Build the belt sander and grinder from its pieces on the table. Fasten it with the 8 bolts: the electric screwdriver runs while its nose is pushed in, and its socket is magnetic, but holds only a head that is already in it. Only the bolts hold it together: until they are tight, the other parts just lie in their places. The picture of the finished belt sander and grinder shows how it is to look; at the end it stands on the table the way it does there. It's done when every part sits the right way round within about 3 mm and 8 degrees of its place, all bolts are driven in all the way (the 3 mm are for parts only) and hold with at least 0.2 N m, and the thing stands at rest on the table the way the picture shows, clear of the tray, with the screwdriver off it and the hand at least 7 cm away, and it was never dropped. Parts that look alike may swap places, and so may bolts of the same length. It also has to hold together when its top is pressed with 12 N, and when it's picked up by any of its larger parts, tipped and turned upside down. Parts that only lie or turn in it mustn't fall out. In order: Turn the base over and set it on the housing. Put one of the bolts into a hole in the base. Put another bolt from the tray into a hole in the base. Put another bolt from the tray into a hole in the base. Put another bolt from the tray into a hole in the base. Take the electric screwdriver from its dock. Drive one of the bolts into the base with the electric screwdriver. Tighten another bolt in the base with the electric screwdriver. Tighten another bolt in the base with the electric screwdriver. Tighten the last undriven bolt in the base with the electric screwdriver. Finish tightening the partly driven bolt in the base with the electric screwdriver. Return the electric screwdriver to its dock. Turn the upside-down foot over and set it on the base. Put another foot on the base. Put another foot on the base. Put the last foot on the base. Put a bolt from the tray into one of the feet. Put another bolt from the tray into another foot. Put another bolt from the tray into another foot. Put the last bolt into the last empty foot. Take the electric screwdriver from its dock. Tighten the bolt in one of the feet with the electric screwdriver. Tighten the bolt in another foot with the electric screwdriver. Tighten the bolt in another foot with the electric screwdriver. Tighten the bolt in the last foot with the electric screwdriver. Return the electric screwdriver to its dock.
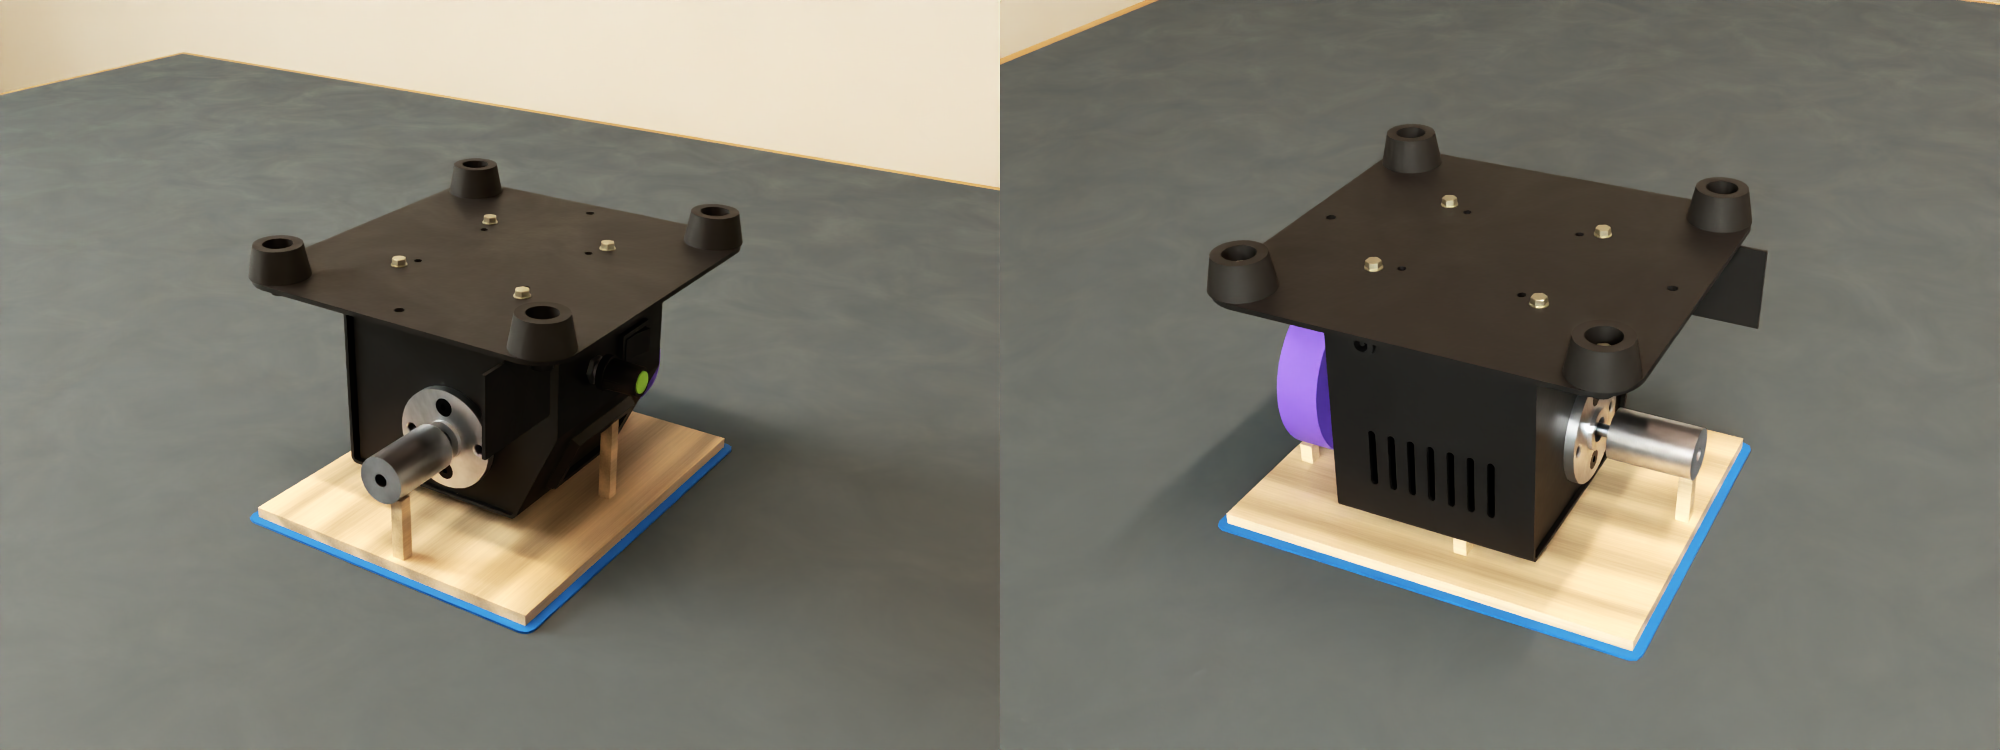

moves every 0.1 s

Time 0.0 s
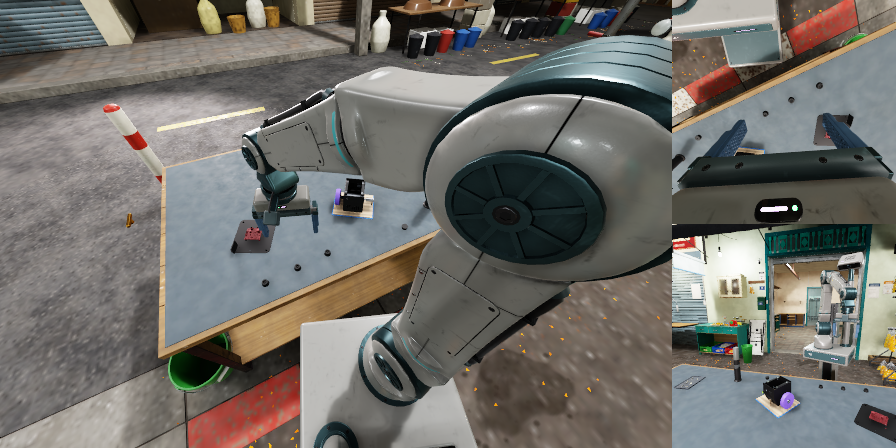C551 R473612335501600500401501490110e529518277

hold
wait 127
R501500501 B498500495
R504500503500501500500 B495500484
R510500507500504500500 B490500469
R516500511500506500500 B485501455
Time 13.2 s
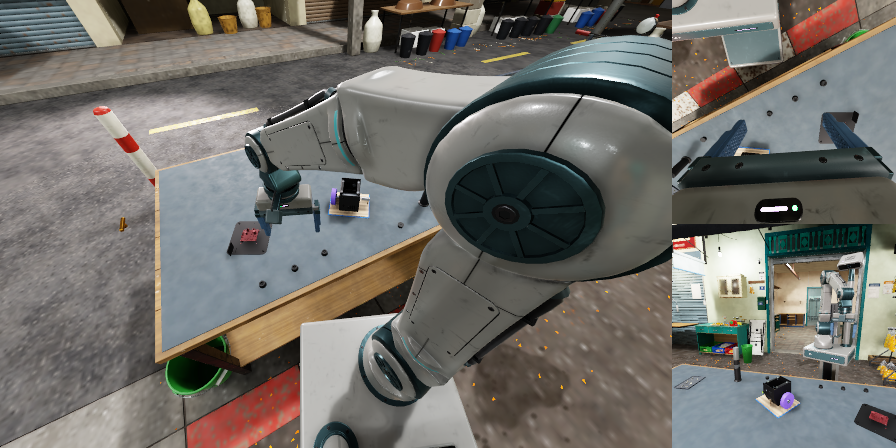C551 R475612337502600500400502492110e529518277

R518500512500506500500 B481501443
R518499511500505500500 B479501435
R515500509500505500500 B477502429
R512500507500504500500 B475502424
R509500505500503500500 B474502423
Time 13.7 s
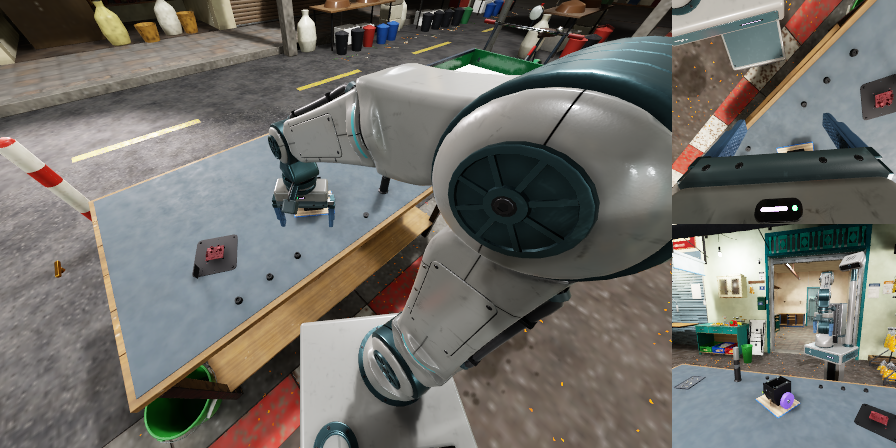C551 R483612342501600500400501501110e530518276

B475502425
B476502428
R498500499500499500500 B478502434
R494500496500498500500 B481501444
R489500494500497500500 B484501455
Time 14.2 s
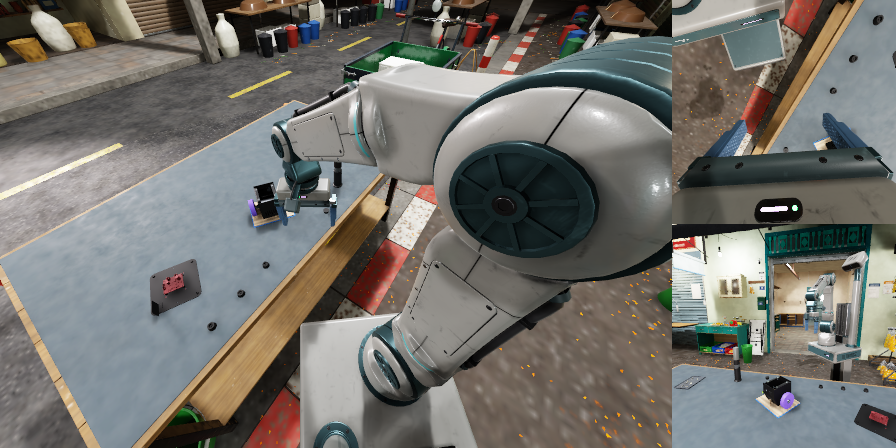C551 R483612342501600500400501501110e530518277

R486500492500496500500 B489501467
R484500490500495500500 B493500479
R483500489500494500500
R483500488500494500500 B500500504
R484500488500494500500 B501500514
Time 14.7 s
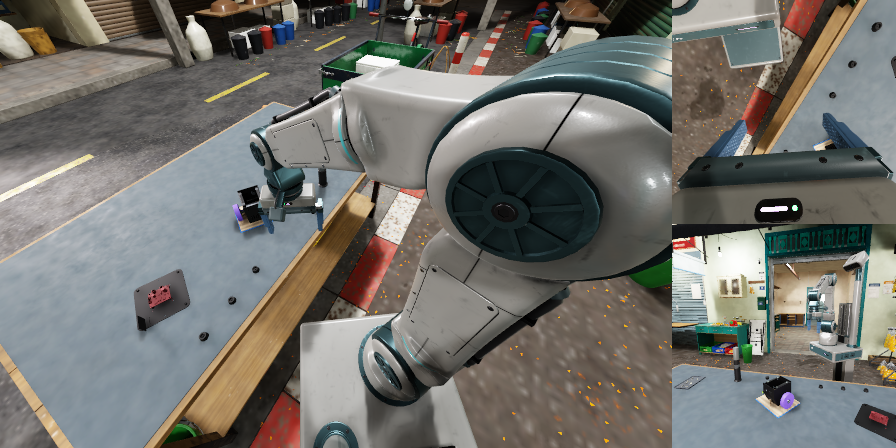C551 R475612337501600500400501492110e529518277

R485500489500495500500 B500500523
R487500489500495500500 B500500532
R488499490500496500500 B500500540
R490500491500496500500 B500500547
R490500491500496500500 B500500553
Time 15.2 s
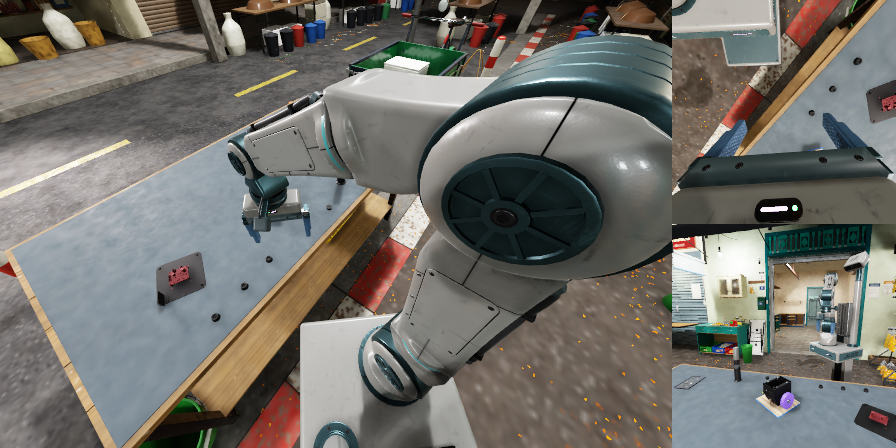C551 R468612331502600500401502484110e528518277

R492500491500497500500 B500500560
R492500492500497500500 B500500566
R493500493500497500500 B500500571
R493499493500497500500 B500500576
R494500494500498500500 B500500580
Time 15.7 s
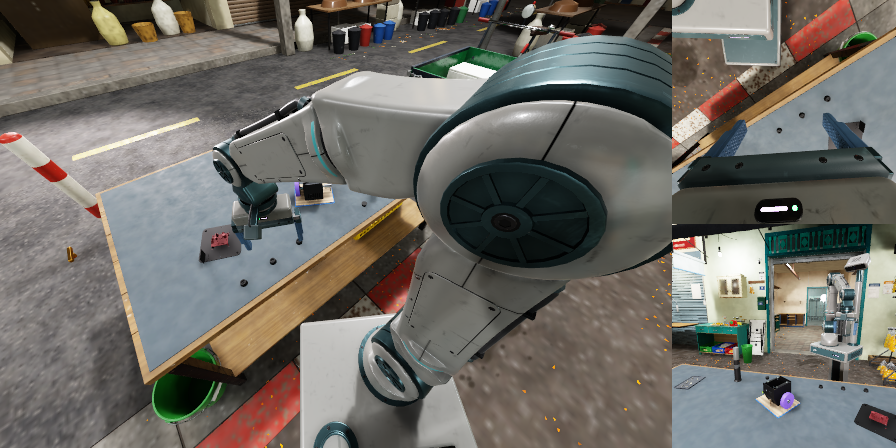C551 R464612327502600501402502478110e527518277

R495500494500498501500 B500500583
R496500495500498501500 B500500585
R497500496 B500500586
R498500498500499500500 B500500587
R499500499 B500500586
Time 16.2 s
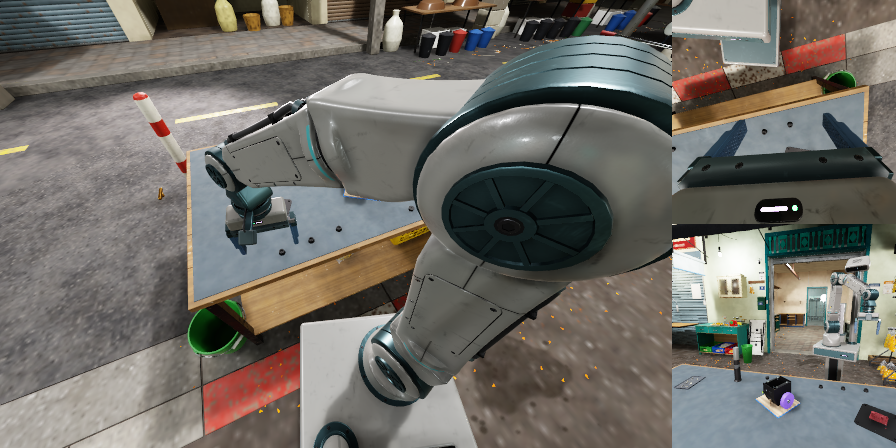C551 R462612325501600501403501475110e527518277

B500501584
R501500501 B500501582
R502500503500501500500 B500501579
R503500503 B499501575
R504500504500502500500 B499501570
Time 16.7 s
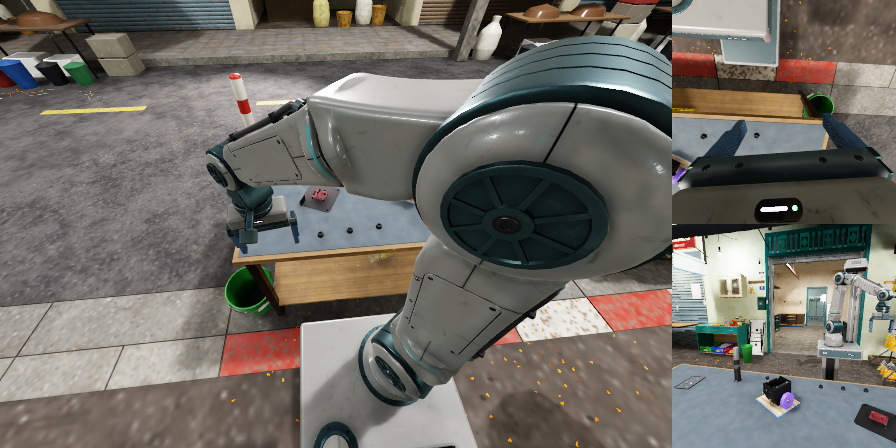C551 R463613326501600501403501476110e527518277

R505499505500502500500 B500501564
R506499506500502500500 B500501558
R507500507500503500500 B500501550
R509500507500503500500 B500501543
R509500509500503500500 B500501536
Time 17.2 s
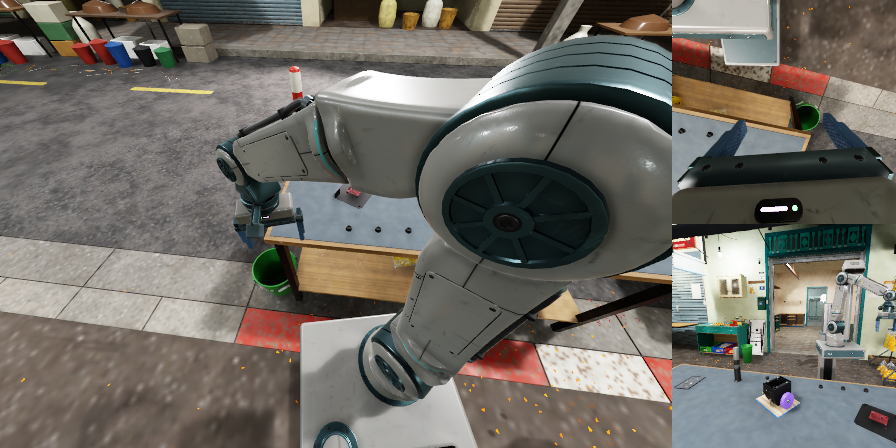C551 R466612329501600501402501480110e527518277

R509500509500504500500 B500501528
R509500509500504500500 B499501519
R510500509500504500500 B499501510
R511500510500504500500 B503501501
R512500510500504500500 B514501488
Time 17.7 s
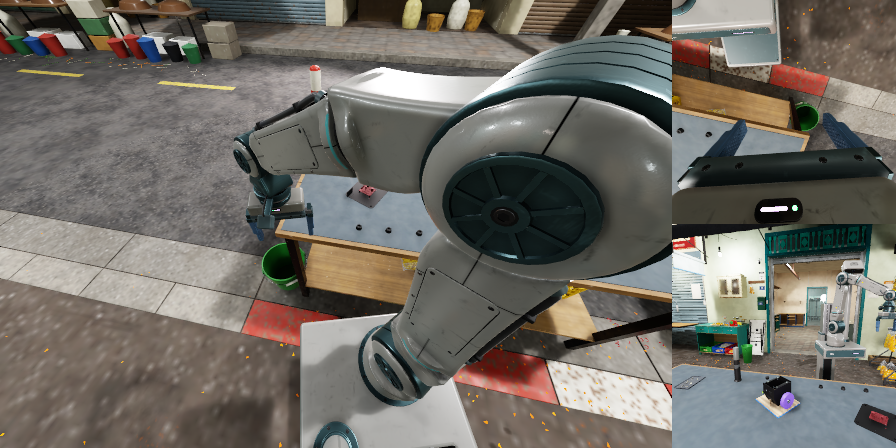C551 R471612334501600500401501487110e528518277

R514500513500505500500 B528500471
R518500517500507500500 B543499452
R522501518500508500500 B553497440
R518501514500506500500 B558496437
R512500509500504500500 B557496438
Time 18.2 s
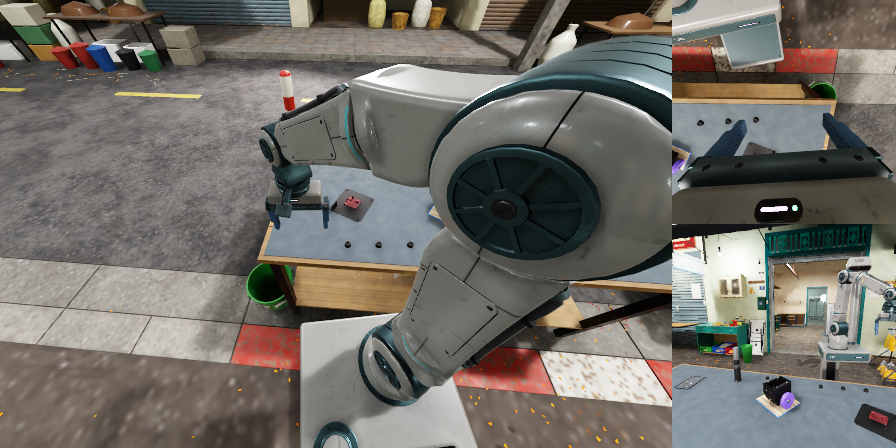C551 R480612341501600501400501499110e530518277

B552496446
R498500497500499500500 B541497457
R492500491500496500500 B527498472
R486499486500494500500
R483499484501494500500
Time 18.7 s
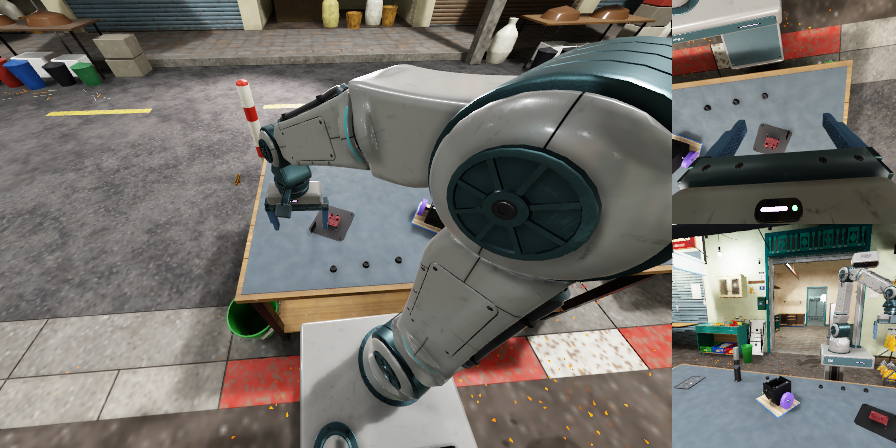C551 R478613339501600500400501495110e529518276

R485499486501495500500
R490500492500496500500
hold
hold
hold
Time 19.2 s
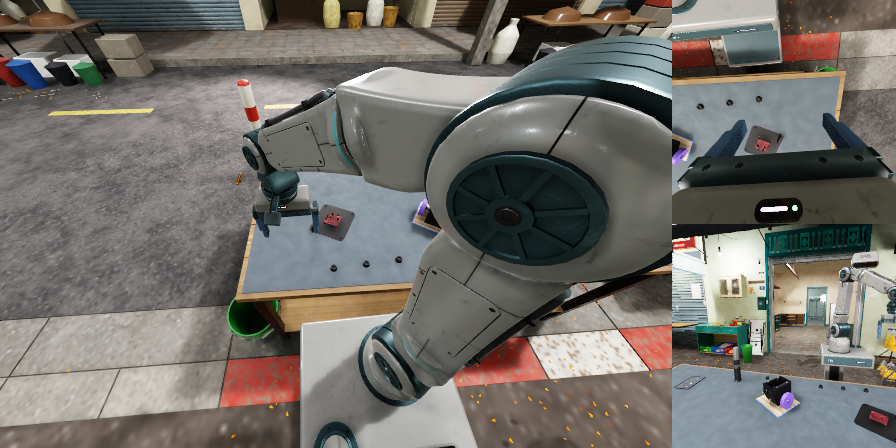C551 R474612335501600501401501489110e529518276

hold
hold
hold
B500500500
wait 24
R502504506500504500500
R504508512500510500497
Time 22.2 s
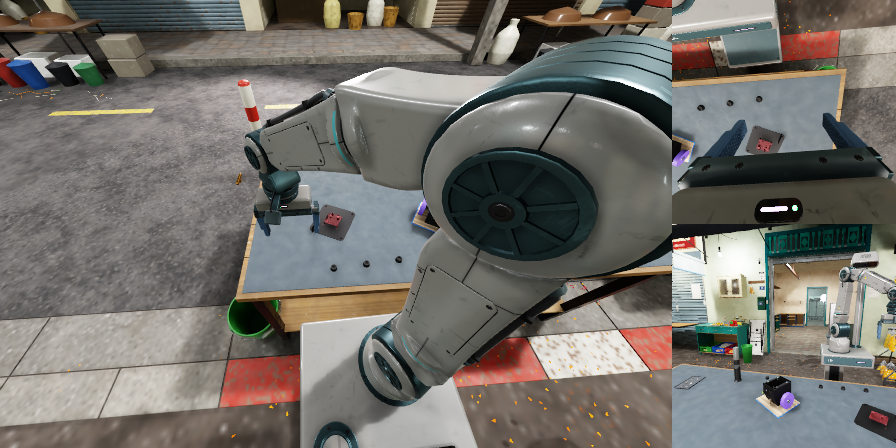C551 R474614337501600500400501494110e528518277

R506513519500516500500
R508516524500521500497
R510521530500525500500
R512524535500528500497
R513527536500530500500
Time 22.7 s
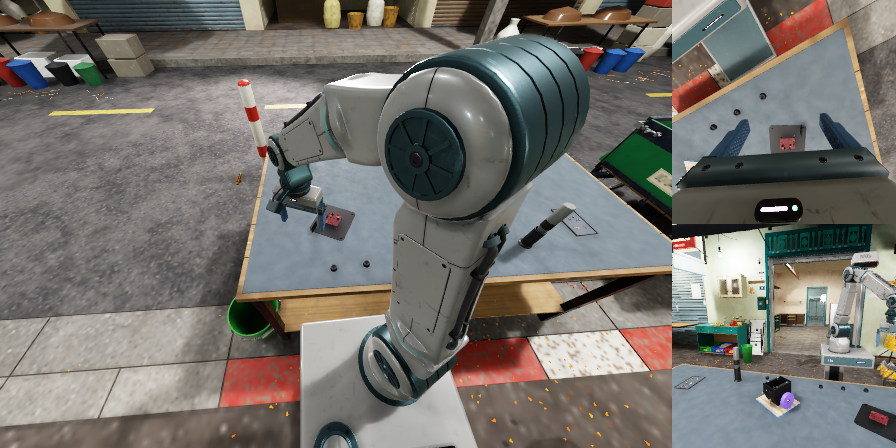C551 R479624352501600499407501536101e523520288

R514528535500531500497
R513528535501531500500
R512528536501530500497
R513530535500530500500
R514532535500530500500
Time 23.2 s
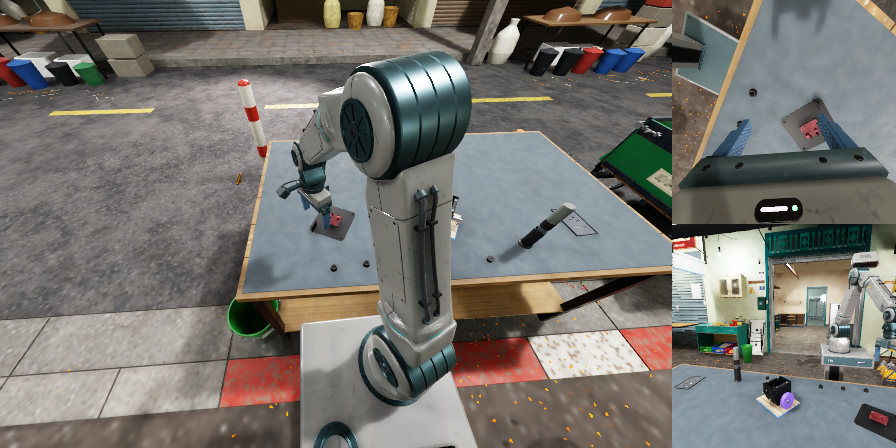C551 R486640370501600498441502581095e516526305

R514532535501530500500
R513532535501531500495
R512532536501531500500
R512532537500530500497
R511531535500528500500
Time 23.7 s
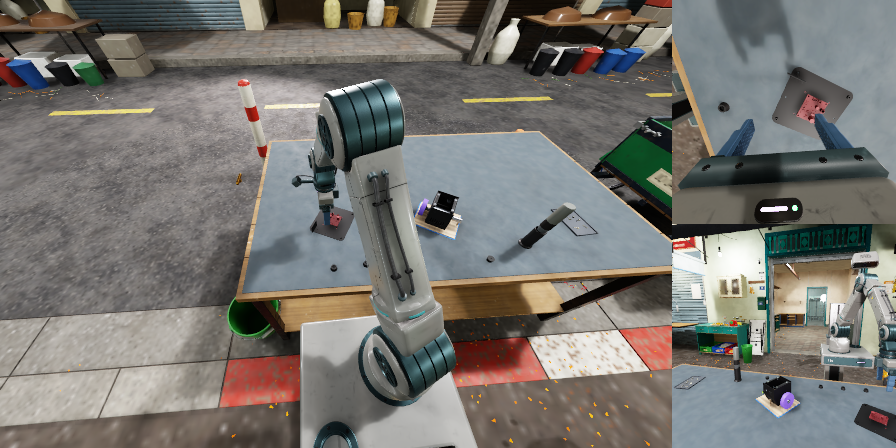C551 R493657389501600498493502600087e509538323

R510530531501527500500
R509527528501524500500
R509523526501522500497
R508520523501518500500
R506518518500514500500
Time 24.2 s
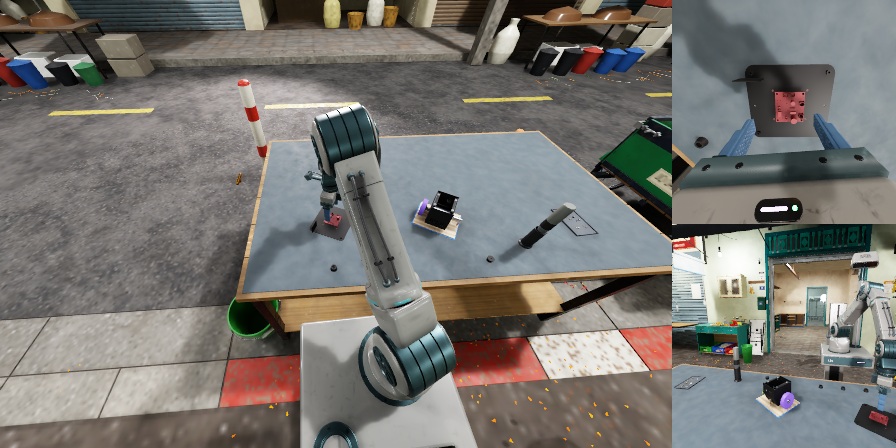C551 R497670402500600498532502595084e504551337

R504516511500509500500
R502514505
R500508501
hold
hold
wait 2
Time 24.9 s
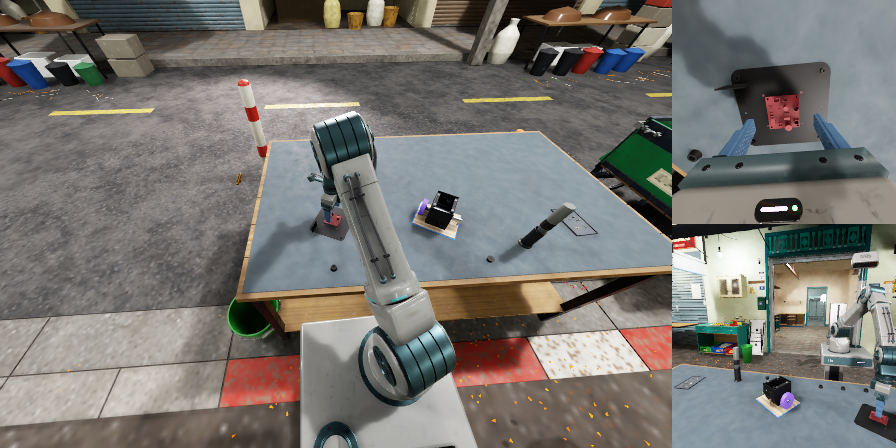C551 R498674404500600498537502593084e503556340

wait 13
R500502500
R500509500
R500516499500500500497
R500521499500500500507
R501522499500500500497
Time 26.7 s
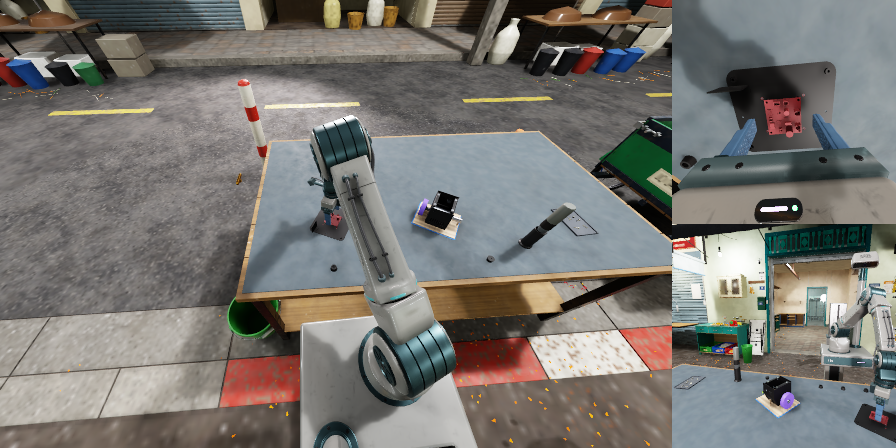C551 R497680404500600498537502593081e503559343

R501519499
R500513499
R499507499
hold
R500500500
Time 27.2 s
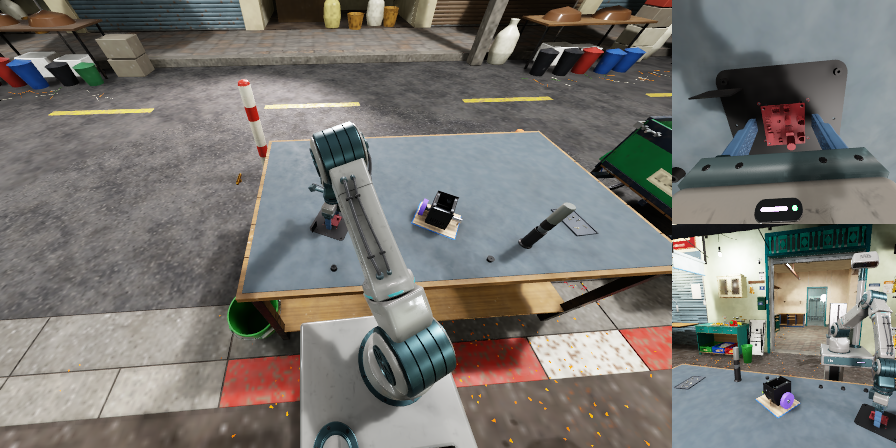C551 R498686404500600498537502593078e502563345

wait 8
R500500500500500500460
R500500500500500500460
R500500500500500500460
R500500499500500500490
R500500500500500500490
R500500500500500500490
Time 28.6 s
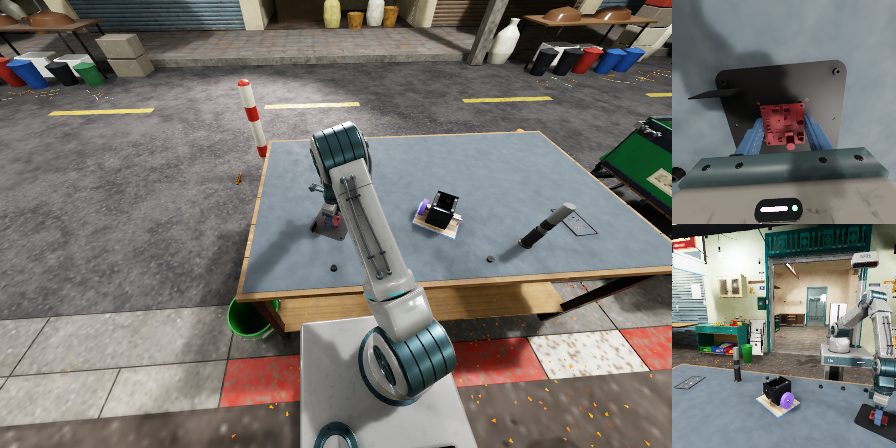C551 R498686404500600498538502593056e502563345

hold
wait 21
R500499500
R500493500
R501485500
R510477500501496500500
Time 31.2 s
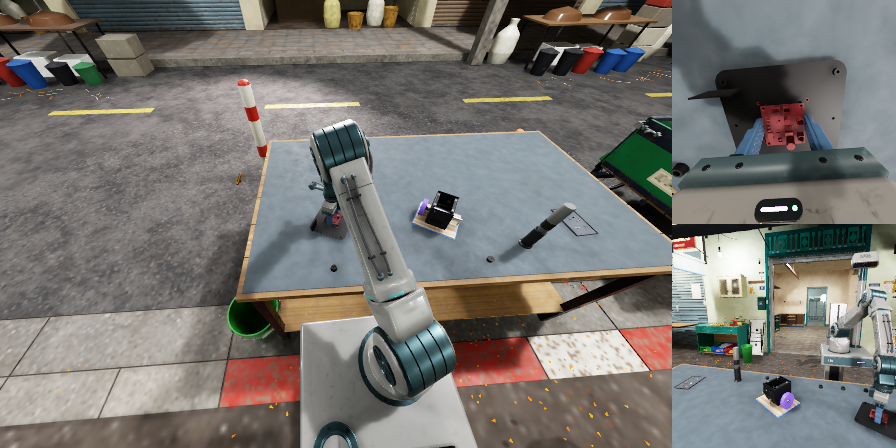C551 R498683404500600498537502593056e502561344

R521473500500492500500
R535474502500488501500
R544477503500485500500
R548478501500483500500
R548478499500482500500
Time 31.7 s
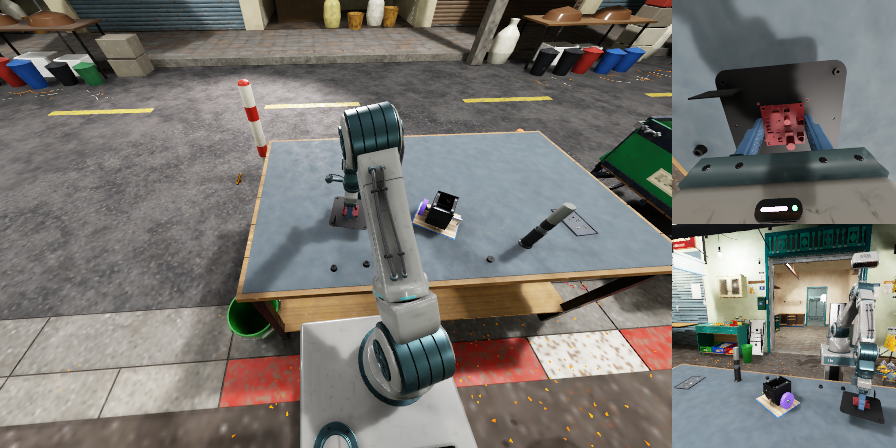C551 R518671404500600499512501599056e515552341

R548478500500482500500
R548478501500482500500
R547478502500482500500
R546477502500483500500
R546477502499483500500
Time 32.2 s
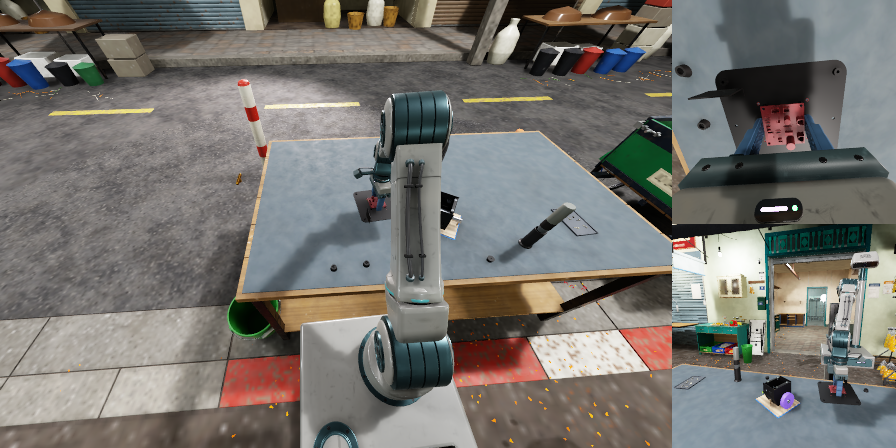C551 R543660405501600499479501598056e532546338

R546477502500482500500
R549481501500482500500
R551485500500482500500e532499495
R552491501500482500500
R553496502500481500500
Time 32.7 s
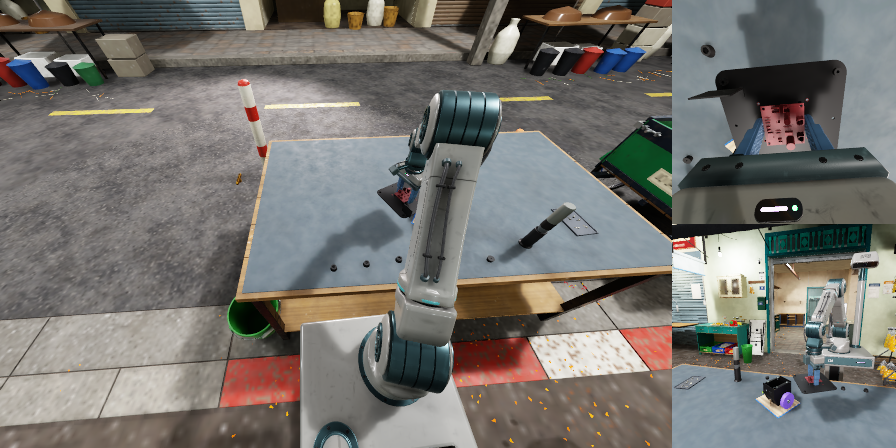C551 R570652406501600499447502585056e548545336

R552499501500481500500
R551500502500481500500
R549501501501482499500
R547502501501483499500
R542502500500485500500
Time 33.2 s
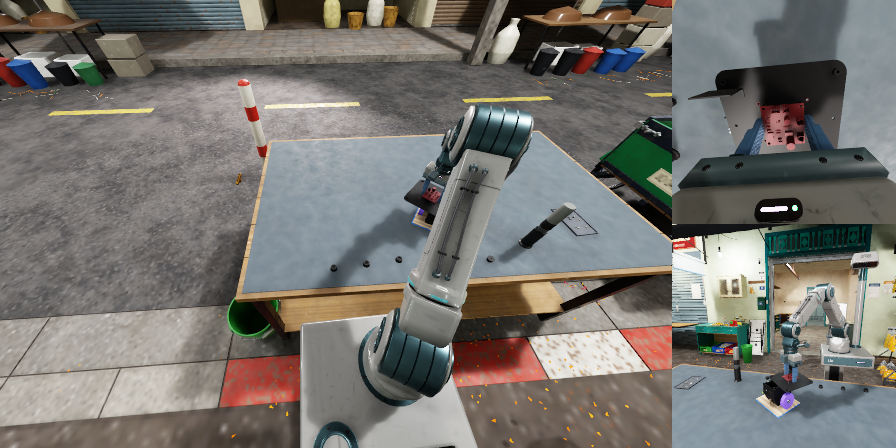C551 R596653407501600499422501562056e563551337

R537501500500486500500
R530502500500489500500
R523502500500491500500
R513506500
R505509499500498499500
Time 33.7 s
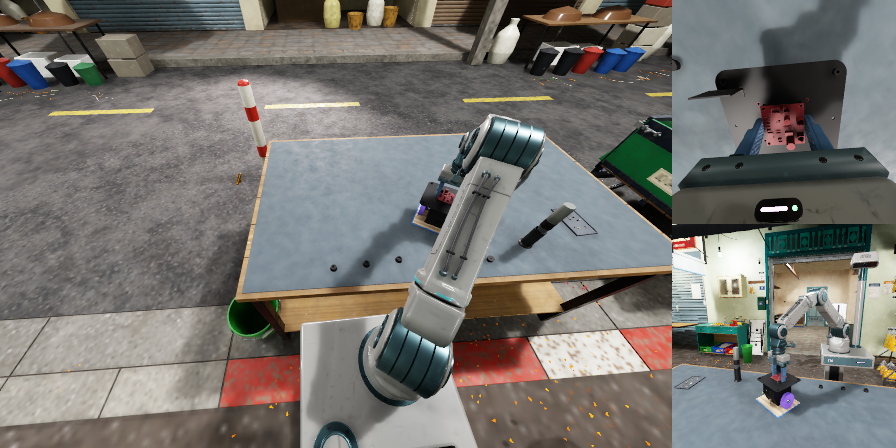C551 R608656407501600499413501549056e572557337

R500507499
R499502500
hold
R500498499
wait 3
R501499500
R502501501
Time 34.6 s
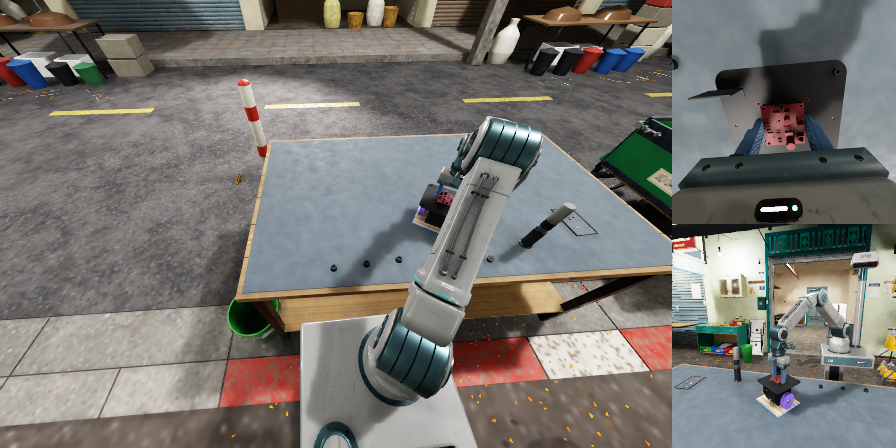C551 R608658407502600499413502549056e572557338

hold
R500501500
R499501500
R499501500
R500498500
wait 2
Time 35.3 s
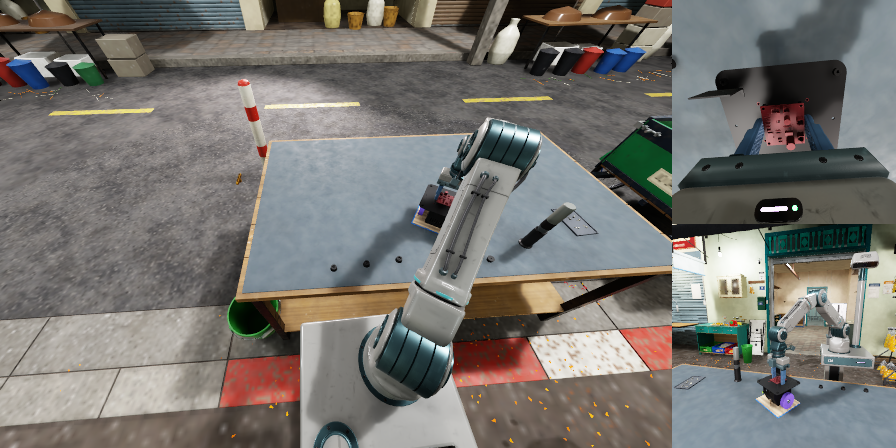C551 R609659407502600499413502549056e573558338

hold
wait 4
R500500499500500500524
hold
hold
R499500500
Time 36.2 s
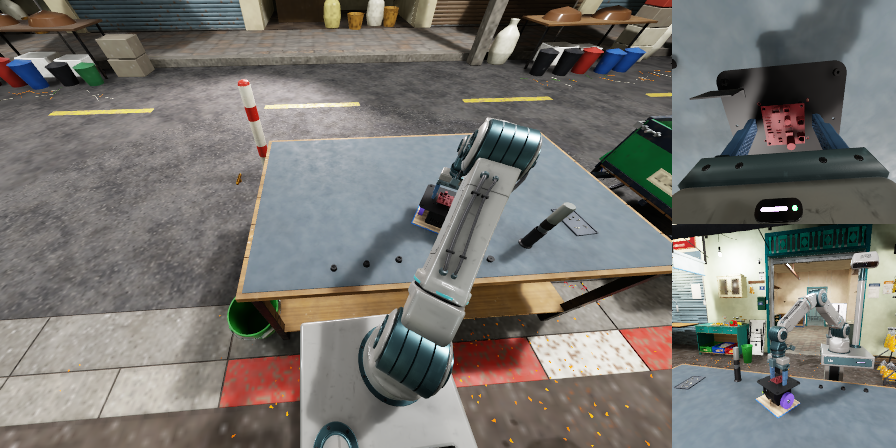C551 R609659407502600499413502549080e573558338

hold
hold
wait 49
R500496500
R500488500
R500478500
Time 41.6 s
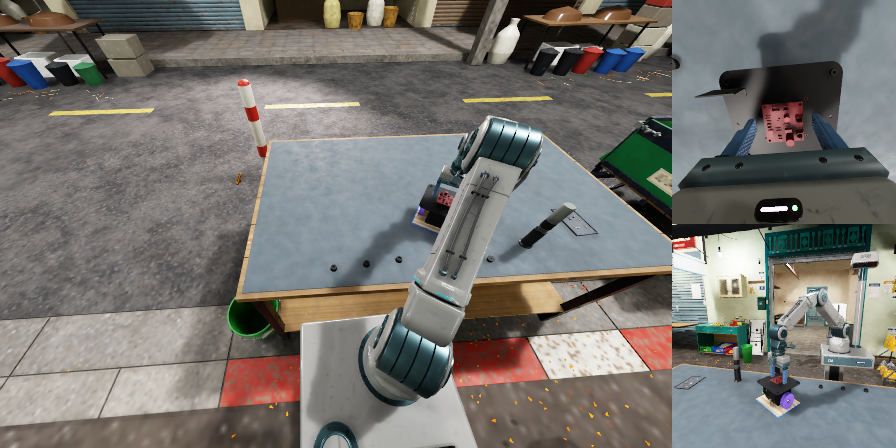C551 R608656407502600499413502549080e572557338

R500469500499500499493
R498469501495500492500
R494474504490500483485
R489482507487500477500
R488486508486500474493
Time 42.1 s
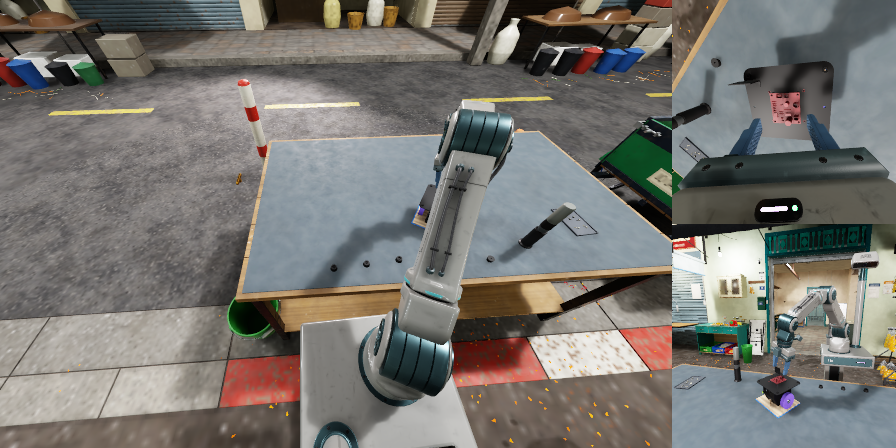C551 R606642409526595485417530547058e561554341

R488490506485500474500
R487492506485500474492
R487495507485499473500
R486496507485499473493
R486497507485500474500
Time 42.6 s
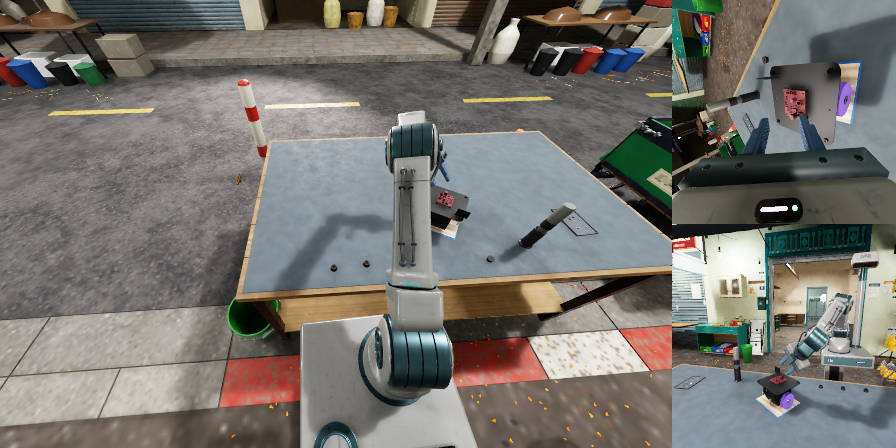C551 R599638413566566464442575532043e540566353

R487498507486500474494
R487500507486500475500
R486500507487500477495
R488500507488500479500
R489501507489500481497
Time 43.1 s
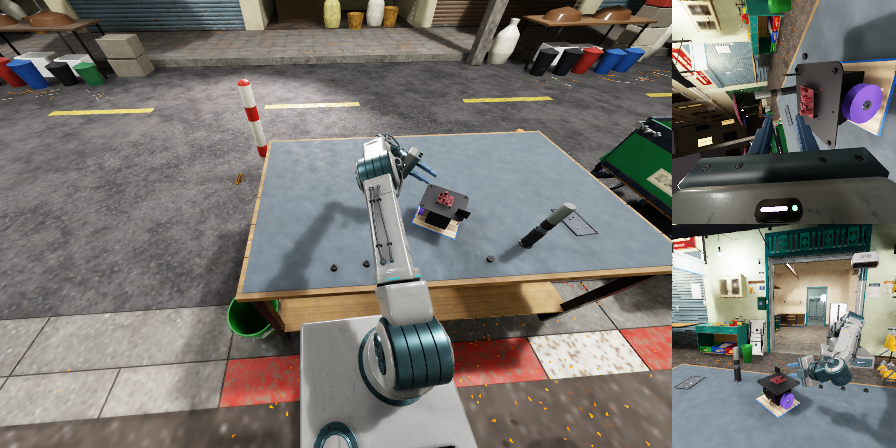C551 R592637417585524453479597512029e527589363

R490502507490500484500
R492501505492500486500
R494499503494500489500
R495500502495500491500
R496500502496500494500
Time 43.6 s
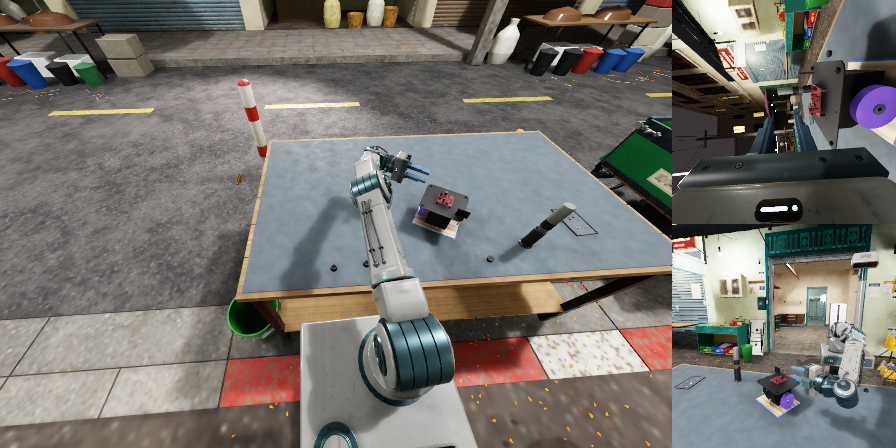C551 R588638419587500451500600500029e525607365

R499501501498500497503
hold
R500500499500500500495
hold
hold
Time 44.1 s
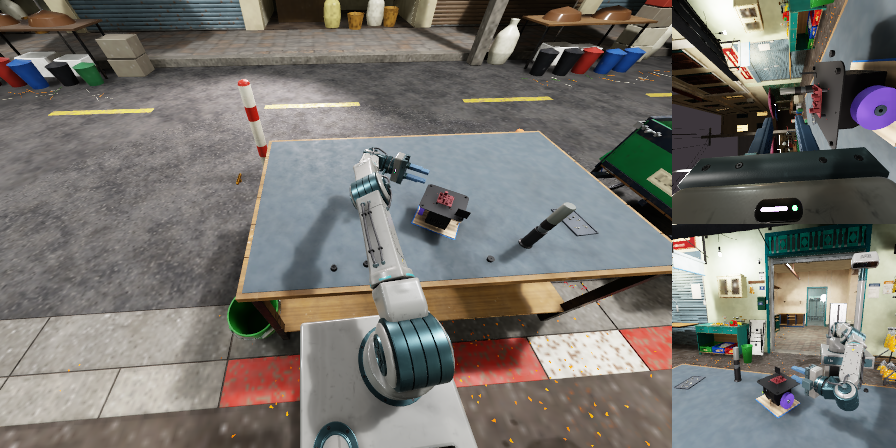C551 R588638419587498451501600499032e525609365

R501500500500500500504
hold
hold
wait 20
R500503501
R499510502
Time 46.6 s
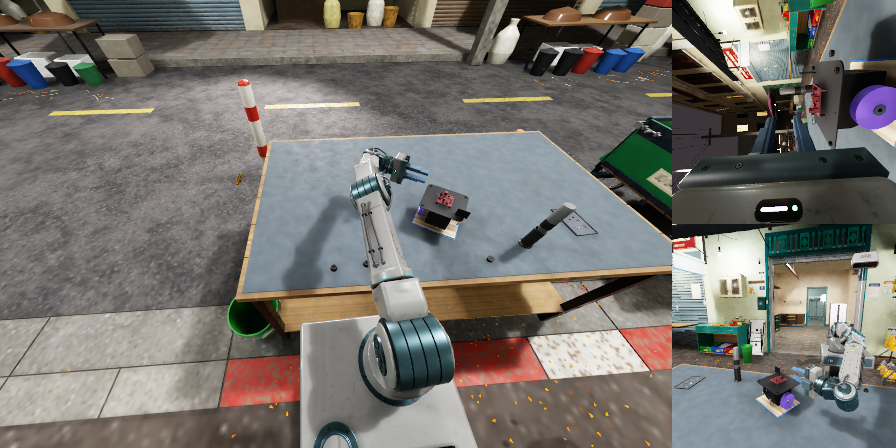C551 R588639419587498451501600499026e525609366

R499519502
R499527502
R499532501
R500536501
R505532498
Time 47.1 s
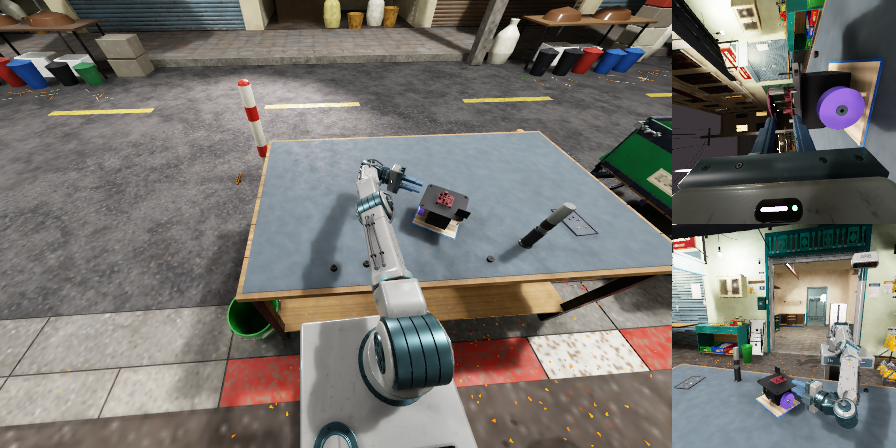C551 R587654420587499451501600499026e530626365

R514524492
R518513489500500500503
R519506489
R517502491501500501494
R514500492
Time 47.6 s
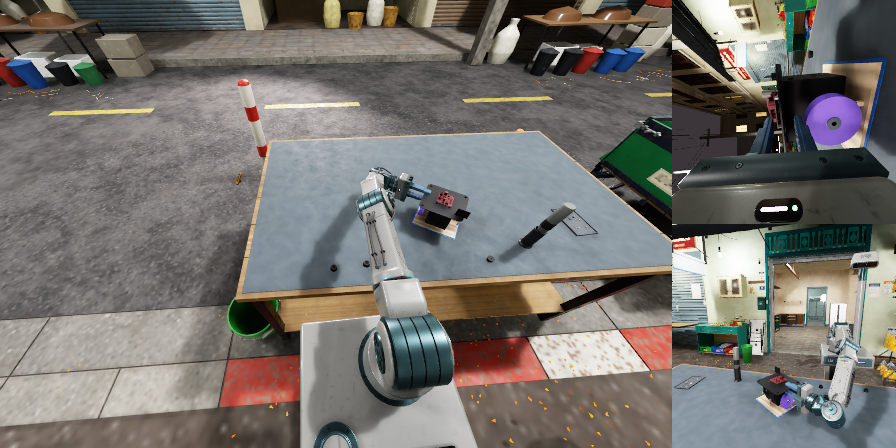C551 R596659415587499451501600500029e530623365

R509499494
hold
hold
R500500500
hold
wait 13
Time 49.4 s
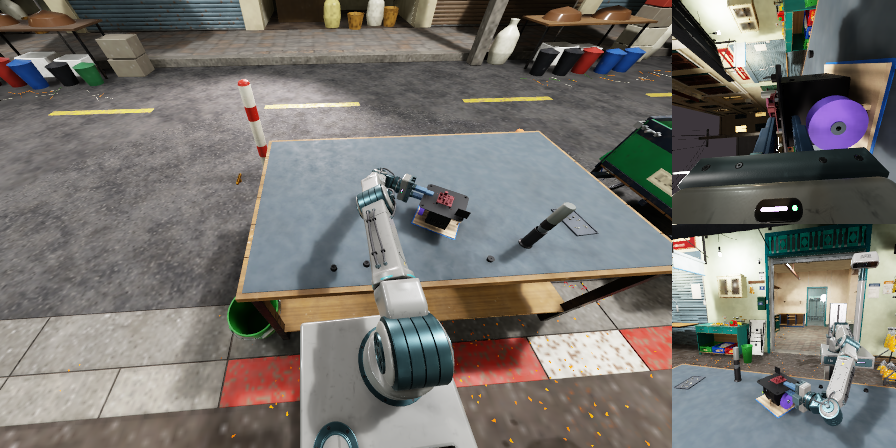C551 R598659414587499451501600500023e530620366

R500500500500500500478
hold
hold
hold
hold
hold
R500500500500500500500
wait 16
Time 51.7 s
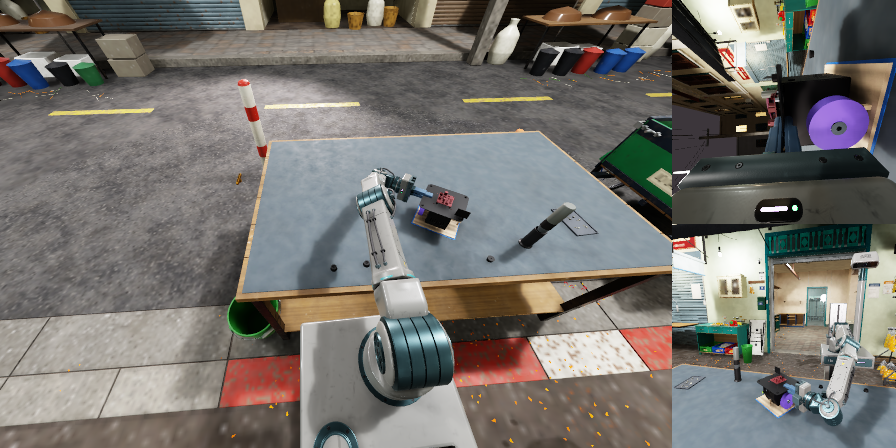C551 R598659414587499451501600499002e530620366

R500496500
R500487500
R500477500496500502500
R499470499489500505500
R500471499482500508500
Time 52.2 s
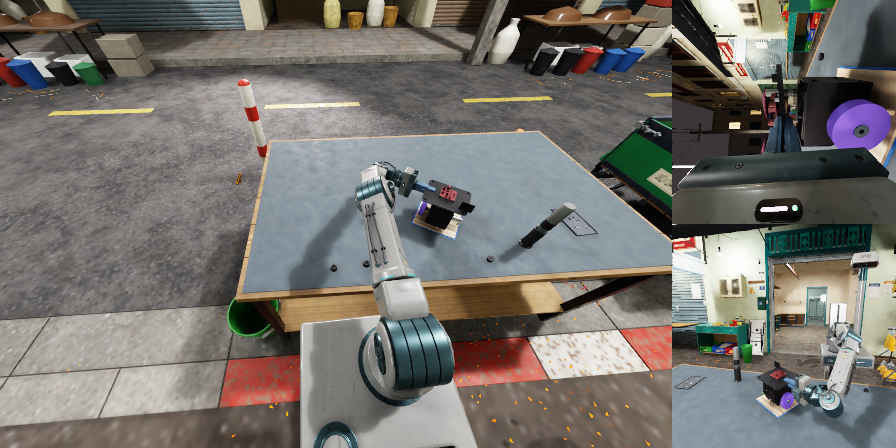C551 R598650414587500451494599490002e528612366

R500475498478500510500
R500478498476500512500
R499478499475500513500
R500477499475500512500
R500479499475500512500
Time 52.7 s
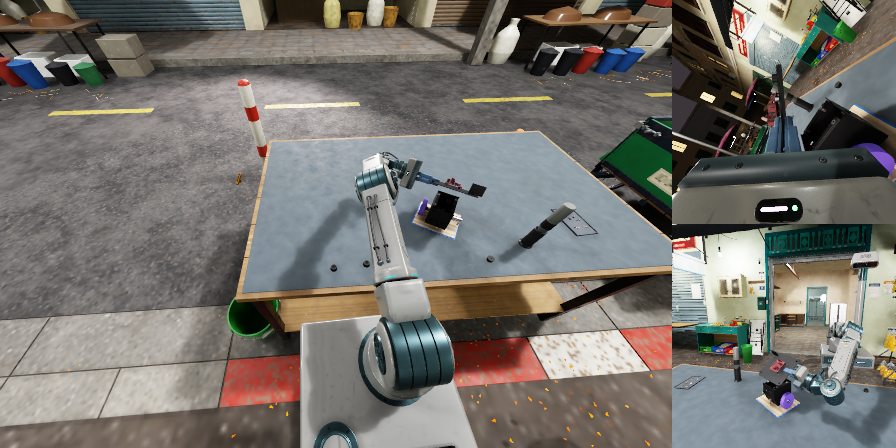C551 R598639413588500452472581449002e527601365

R500484500475500512500
R499488501475500512500
R500493500475500512500
R500495500475500512500
R501496499475501513500
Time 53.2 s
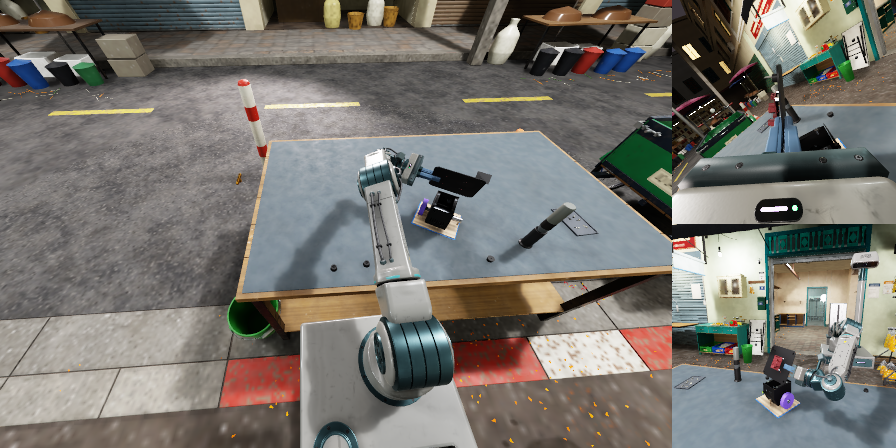C551 R598635414588500452456542420002e529598364

R500496500475500513500
R500496500475500513500
R500497500475500512500
R501498500475500512500
R501498499475500512500e507497500
